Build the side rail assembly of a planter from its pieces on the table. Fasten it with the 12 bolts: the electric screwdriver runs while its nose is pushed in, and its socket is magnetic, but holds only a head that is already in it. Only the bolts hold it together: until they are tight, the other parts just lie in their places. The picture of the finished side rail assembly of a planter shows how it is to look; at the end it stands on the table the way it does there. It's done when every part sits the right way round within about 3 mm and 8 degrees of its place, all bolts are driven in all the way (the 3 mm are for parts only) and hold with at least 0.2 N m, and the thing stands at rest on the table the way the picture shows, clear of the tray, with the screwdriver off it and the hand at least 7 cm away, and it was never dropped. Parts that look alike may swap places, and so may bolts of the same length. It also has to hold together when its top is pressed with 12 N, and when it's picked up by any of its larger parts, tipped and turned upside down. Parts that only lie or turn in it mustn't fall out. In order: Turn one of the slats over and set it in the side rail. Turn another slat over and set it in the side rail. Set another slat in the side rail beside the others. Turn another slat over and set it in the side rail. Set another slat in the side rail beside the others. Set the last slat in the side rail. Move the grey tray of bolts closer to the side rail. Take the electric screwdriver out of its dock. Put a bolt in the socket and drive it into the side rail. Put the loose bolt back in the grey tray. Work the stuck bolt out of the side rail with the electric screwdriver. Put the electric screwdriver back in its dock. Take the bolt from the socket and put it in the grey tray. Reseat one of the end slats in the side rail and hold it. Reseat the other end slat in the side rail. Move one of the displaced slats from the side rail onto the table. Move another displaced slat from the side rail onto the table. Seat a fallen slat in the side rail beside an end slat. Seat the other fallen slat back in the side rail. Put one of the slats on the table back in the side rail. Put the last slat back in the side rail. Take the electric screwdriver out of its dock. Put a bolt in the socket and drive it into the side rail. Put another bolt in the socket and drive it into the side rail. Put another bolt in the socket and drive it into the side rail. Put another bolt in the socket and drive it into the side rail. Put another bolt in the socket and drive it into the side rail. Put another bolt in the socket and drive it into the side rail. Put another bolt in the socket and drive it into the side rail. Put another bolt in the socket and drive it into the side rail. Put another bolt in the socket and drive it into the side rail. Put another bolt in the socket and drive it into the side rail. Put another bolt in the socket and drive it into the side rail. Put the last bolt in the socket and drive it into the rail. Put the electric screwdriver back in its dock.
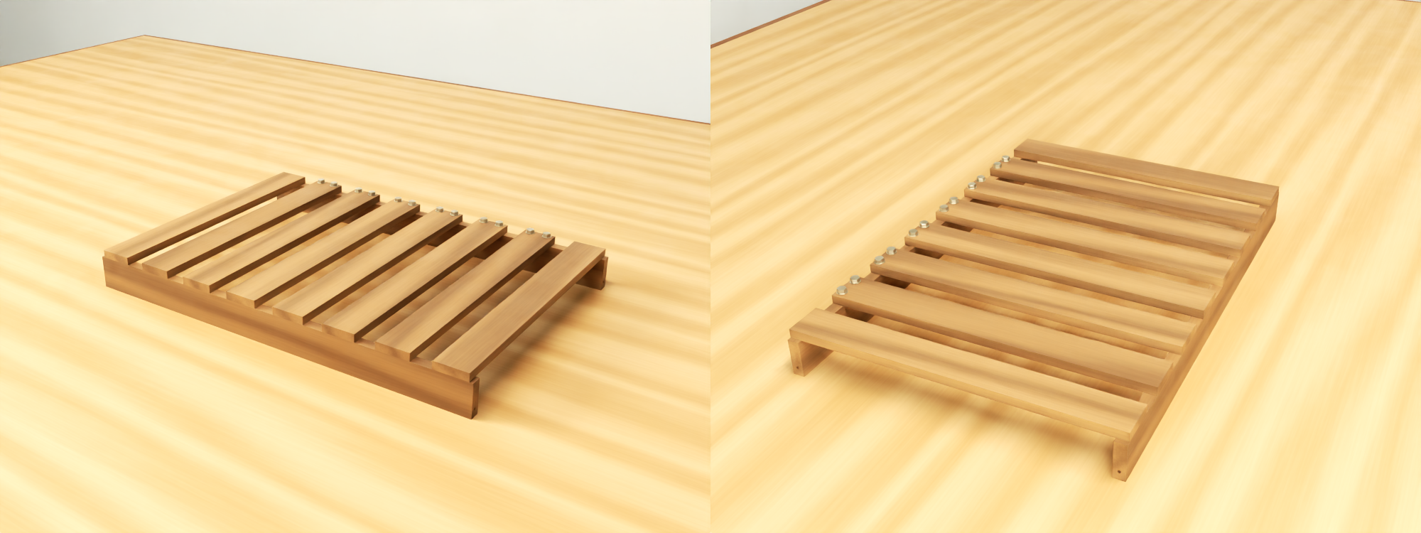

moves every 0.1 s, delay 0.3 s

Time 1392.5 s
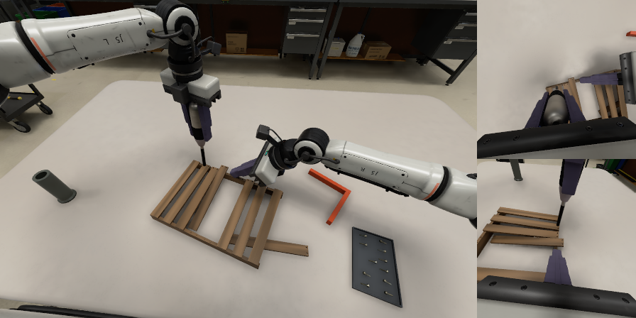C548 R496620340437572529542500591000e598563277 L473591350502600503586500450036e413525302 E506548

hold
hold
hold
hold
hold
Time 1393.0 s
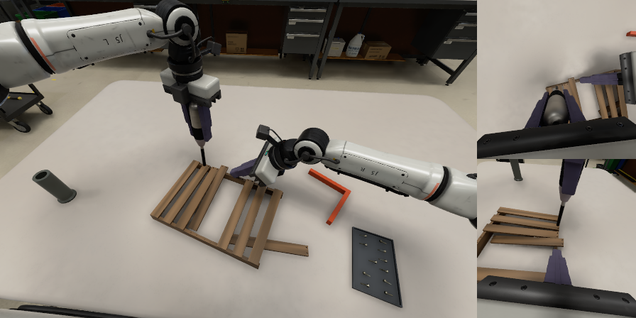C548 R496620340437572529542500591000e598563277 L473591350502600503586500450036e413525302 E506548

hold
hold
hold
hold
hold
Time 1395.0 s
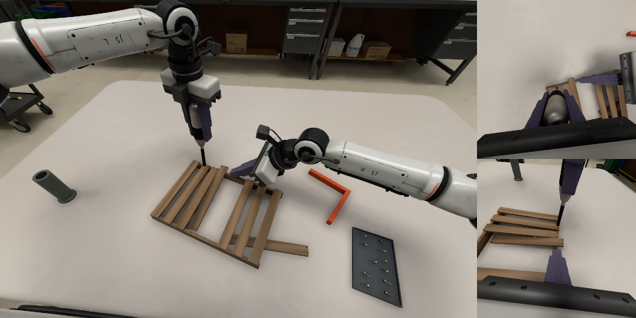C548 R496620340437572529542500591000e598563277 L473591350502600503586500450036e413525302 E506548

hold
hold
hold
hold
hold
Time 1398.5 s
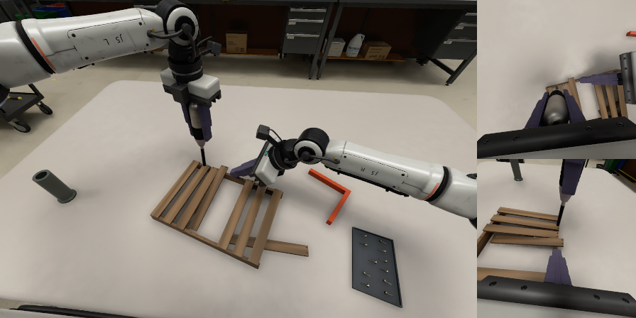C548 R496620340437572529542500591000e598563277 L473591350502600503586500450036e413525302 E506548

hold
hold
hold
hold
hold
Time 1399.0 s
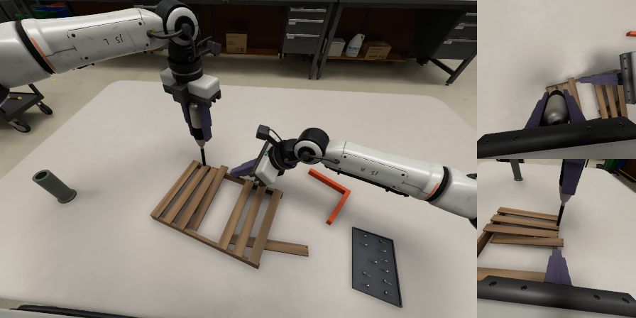C548 R496620340437572529542500591000e598563277 L473591350502600503586500450036e413525302 E506548

hold
hold
hold
hold
hold
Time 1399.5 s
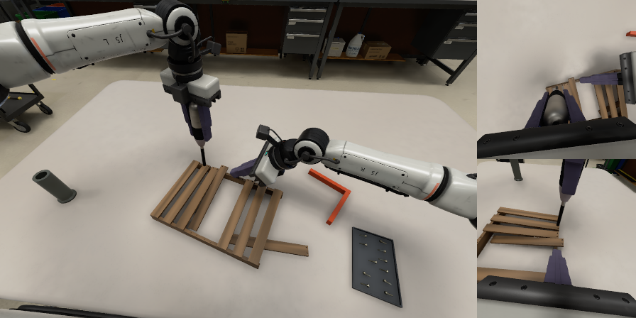C548 R496620340437572529542500591000e598563277 L473591350502600503586500450036e413525302 E506548

hold
hold
hold
hold
hold
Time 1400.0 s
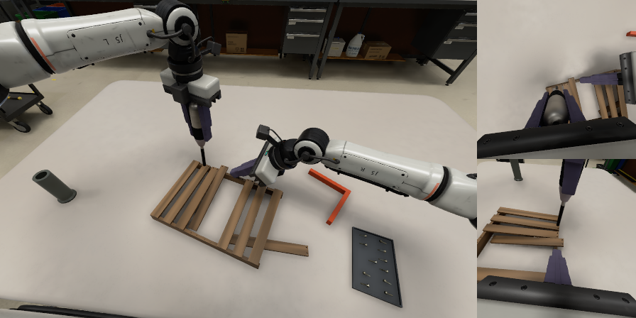C548 R496620340437572529542500591000e598563277 L473591350502600503586500450036e413525302 E506548

hold
hold
hold
hold
hold
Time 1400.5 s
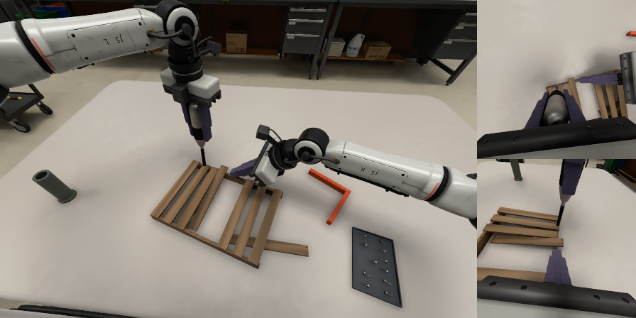C548 R496620340437572529542500591000e598563277 L473591350502600503586500450036e413525302 E506548

hold
hold
hold
hold
hold
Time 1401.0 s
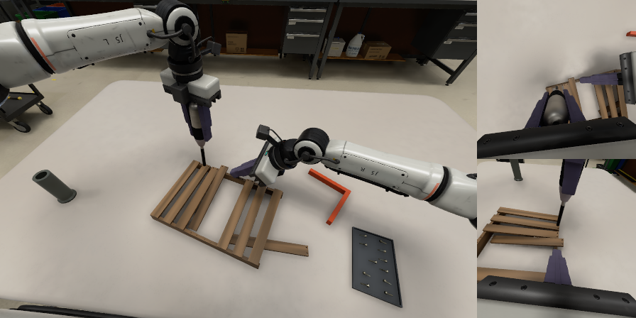C548 R496620340437572529542500591000e598563277 L473591350502600503586500450036e413525302 E506548

hold
hold
hold
hold
hold
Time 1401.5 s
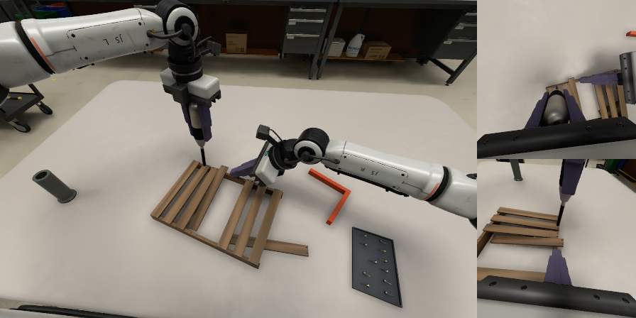C548 R496620340437572529542500591000e598563277 L473591350502600503586500450036e413525302 E506548

hold
hold
hold
hold
hold
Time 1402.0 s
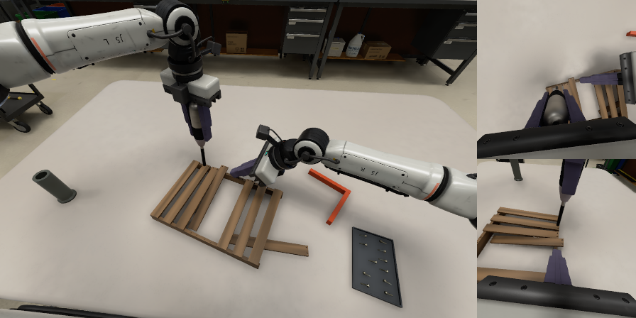C548 R496620340437572529542500591000e598563277 L473591350502600503586500450036e413525302 E506548

hold
hold
hold
hold
hold
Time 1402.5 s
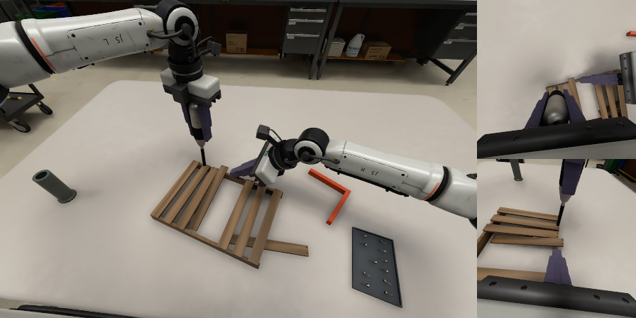C548 R496620340437572529542500591000e598563277 L473591350502600503586500450036e413525302 E506548

hold
hold
hold
hold
hold
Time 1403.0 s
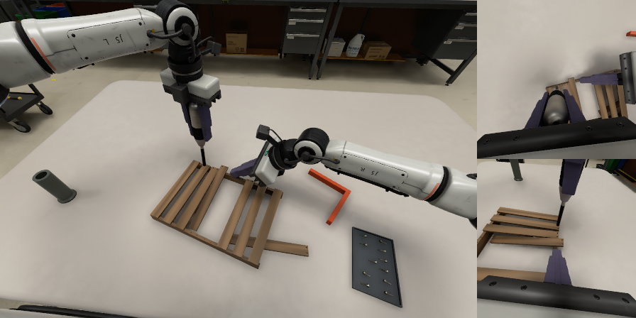C548 R496620340437572529542500591000e598563277 L473591350502600503586500450036e413525302 E506548

hold
hold
hold
hold
hold
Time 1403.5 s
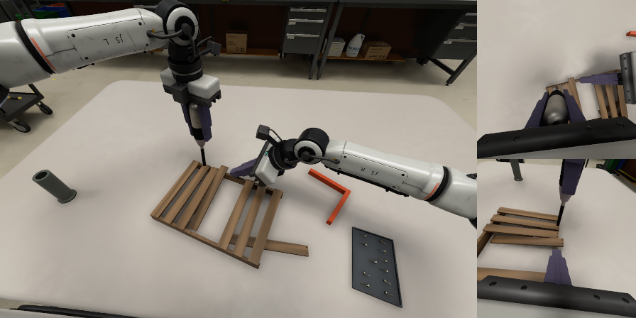C548 R496620340437572529542500591000e598563277 L473591350502600503586500450036e413525302 E506548

hold
hold
hold
hold
hold
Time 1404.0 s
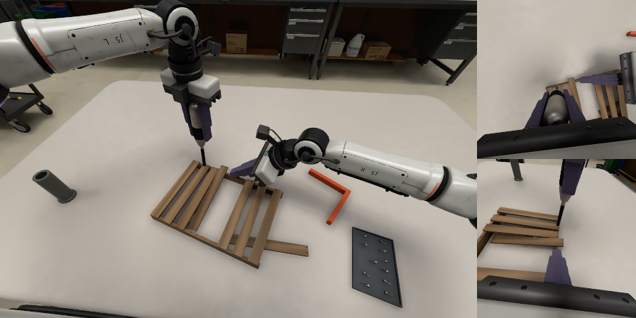C548 R496620340437572529542500591000e598563277 L473591350502600503586500450036e413525302 E506548

hold
hold
hold
hold
hold
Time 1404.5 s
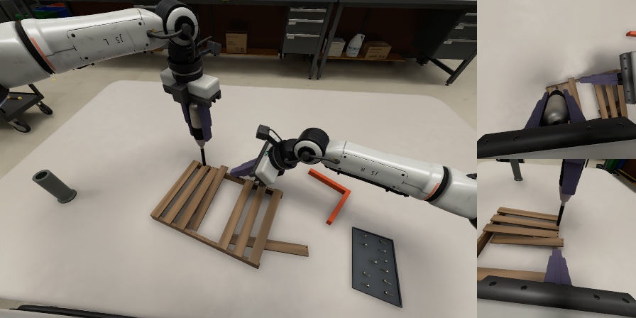C548 R496620340437572529542500591000e598563277 L473591350502600503586500450036e413525302 E506548

hold
hold
hold
hold
hold
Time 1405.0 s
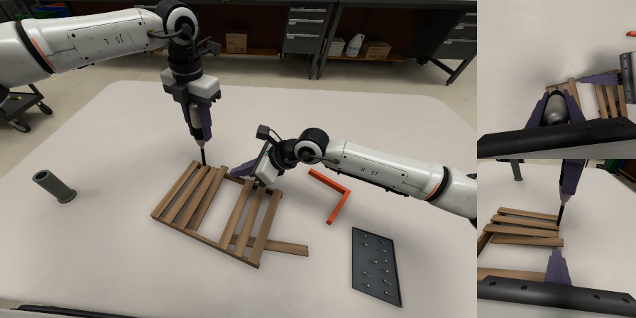C548 R496620340437572529542500591000e598563277 L473591350502600503586500450036e413525302 E506548

hold
hold
hold
hold
hold
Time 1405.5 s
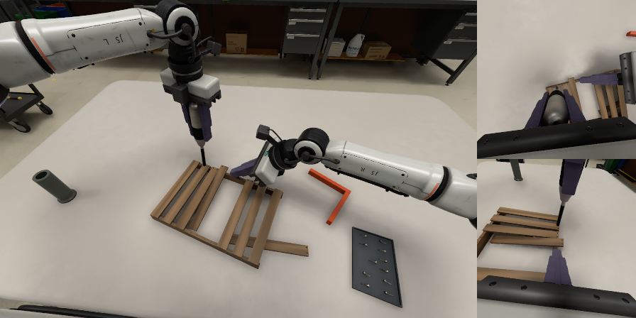C548 R496620340437572529542500591000e598563277 L473591350502600503586500450036e413525302 E506548

hold
hold
hold
hold
hold
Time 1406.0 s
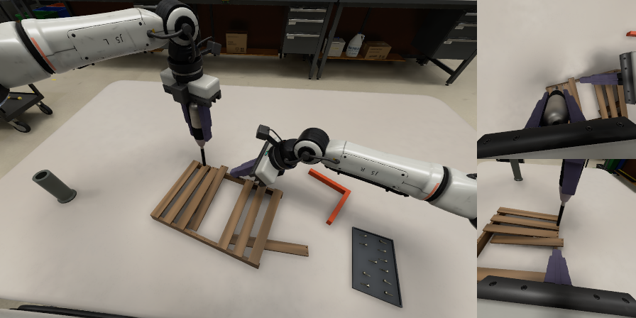C548 R496620340437572529542500591000e598563277 L473591350502600503586500450036e413525302 E506548

hold
hold
hold
hold
hold
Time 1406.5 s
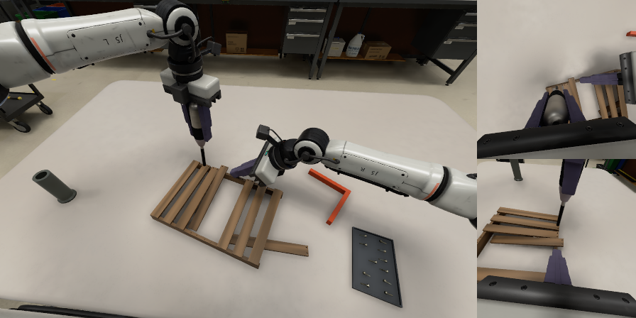C548 R496620340437572529542500591000e598563277 L473591350502600503586500450036e413525302 E506548

hold
hold
L501500500
L500504500
L500507500
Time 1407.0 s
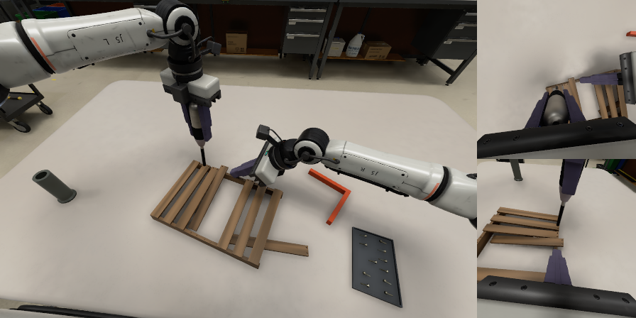C548 R496620340437572529542500591000e598563277 L473591350502600503586500450036e413525302 E506548

L500509500
L500511500
L500511500
hold
hold
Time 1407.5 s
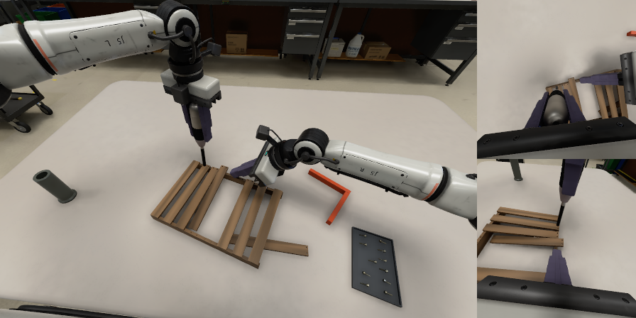C548 R496620340437572529542500591000e598563278 L473591350502600503586500450036e413526303 E506548

hold
hold
hold
hold
hold
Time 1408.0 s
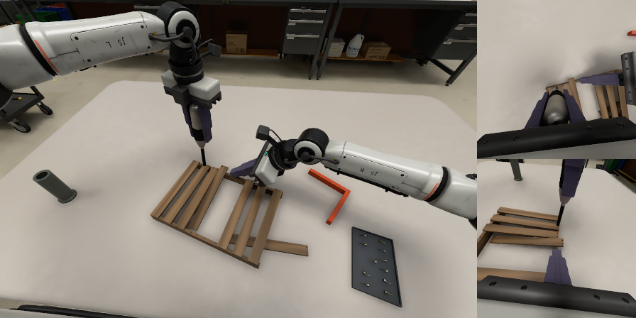C548 R496620340437571529542500591000e598563278 L473592350502600503586500450036e413526303 E506548

hold
hold
hold
hold
hold
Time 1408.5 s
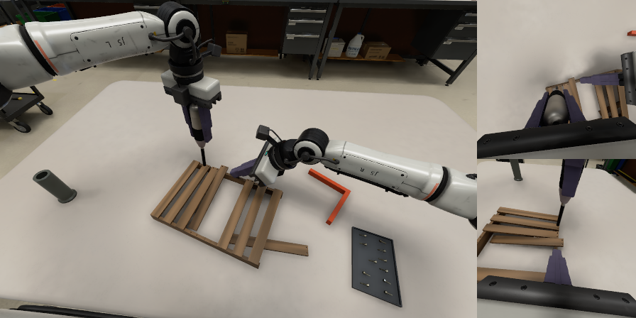C548 R496620340437571529542500591000e598563278 L473592350502600503586500450036e413526303 E506548

hold
hold
hold
hold
hold
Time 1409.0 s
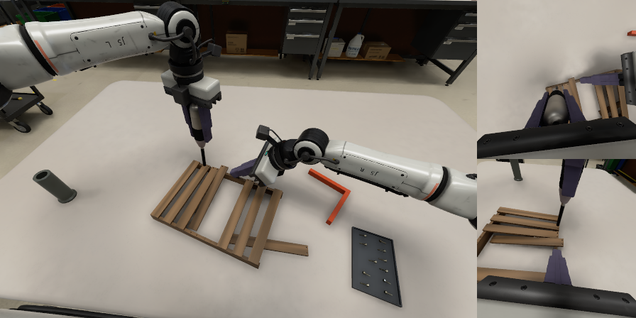C548 R496620340437571529542500591000e598563278 L473592350502600503586500450036e413526303 E506548

hold
hold
L500510500
L500511500
L500512500
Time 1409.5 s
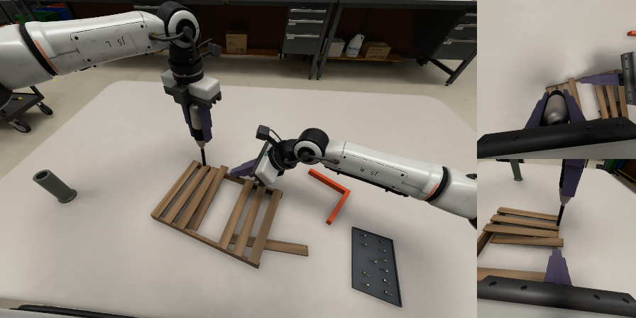C548 R496620340437572529542500591000e598563278 L473592350502600503586500450036e413526303 E506548

L500512500
L500513500
hold
hold
hold
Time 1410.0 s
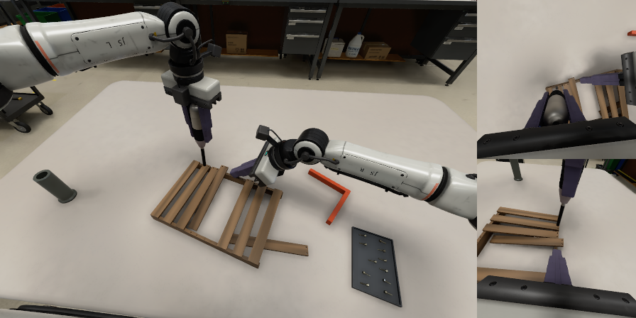C548 R496620340437572529542500591000e598563278 L473592350502600503586500450036e413526303 E506548

hold
hold
hold
hold
hold
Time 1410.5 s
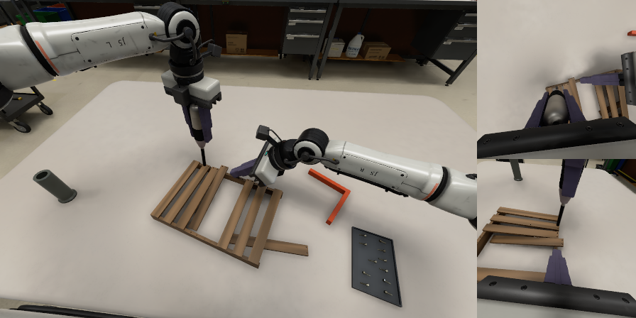C548 R496620340437571530542500591000e598563278 L473592350502600503586500450036e413526303 E506548

hold
hold
hold
hold
hold
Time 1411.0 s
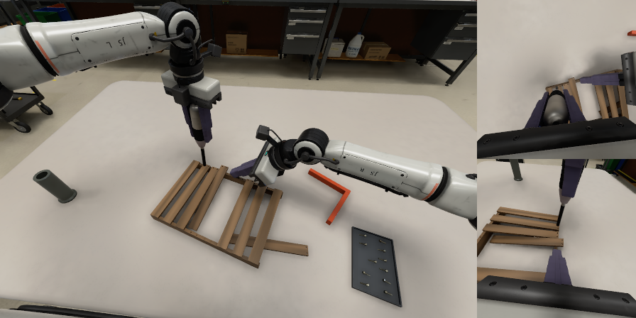C548 R496620340437571530542500591000e598563278 L473592350502600503586500450036e413526303 E506548

hold
hold
hold
L500514500
L500515500
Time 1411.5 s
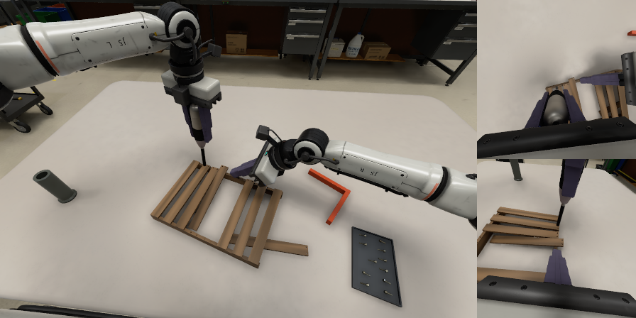C548 R496620340437572530542500591000e598563278 L473592350502600503586500450036e413526303 E506548

hold
L500517500
hold
hold
hold
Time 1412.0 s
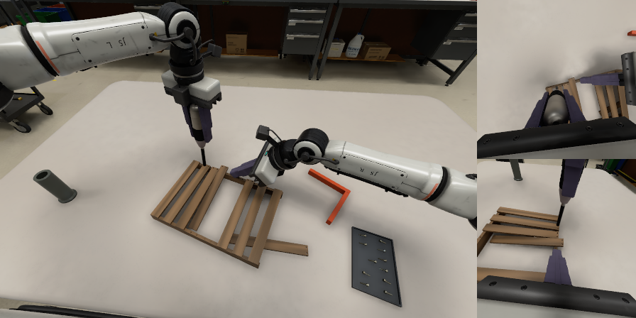C548 R496620340437572530542500591000e598563278 L473592351502600503586500450036e413526303 E506548

hold
hold
hold
hold
hold
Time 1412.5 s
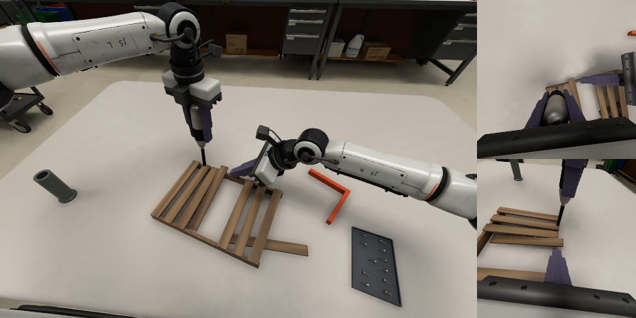C548 R496620340437571530542500591000e598563278 L473592351501600503586500450036e413526303 E506548

hold
hold
hold
hold
hold
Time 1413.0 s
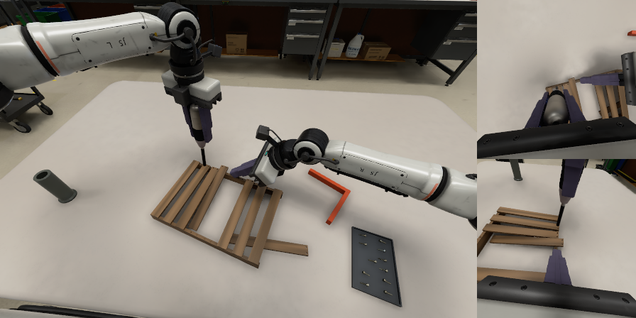C548 R496620340437571530542500591000e598563278 L473592351502600503586500450036e413526303 E506548

hold
hold
hold
hold
L500518500
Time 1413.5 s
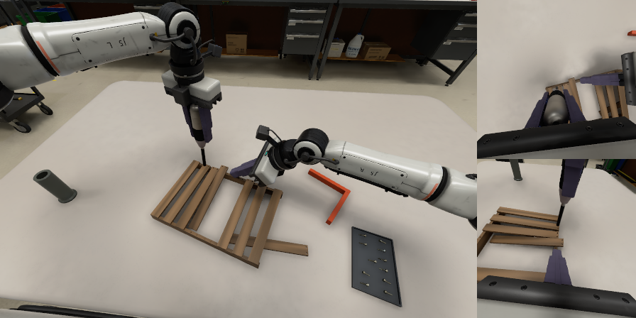C548 R496620340437571530542500591000e598563278 L473592351502600503586500450036e413526303 E506548

L500519500
L500520500
hold
L500521500
hold
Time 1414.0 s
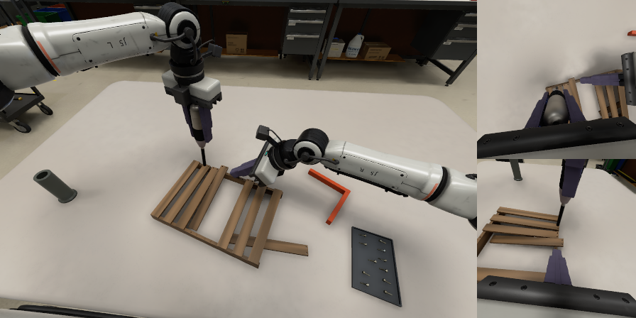C548 R496620341437571530542500591000e598563278 L473592351501600503587500450036e413526303 E506548

hold
hold
hold
hold
hold
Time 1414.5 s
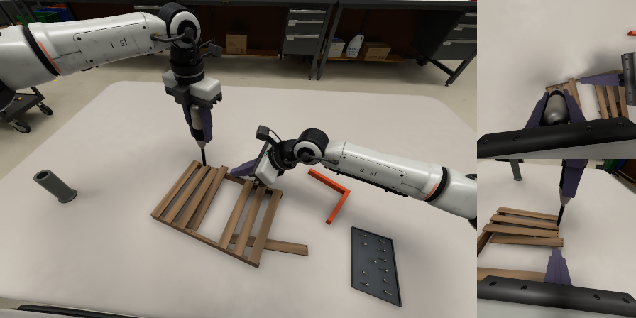C548 R496620341437571530542500591000e598563278 L473592351501600503587500450036e414526304 E506548

hold
hold
hold
hold
hold
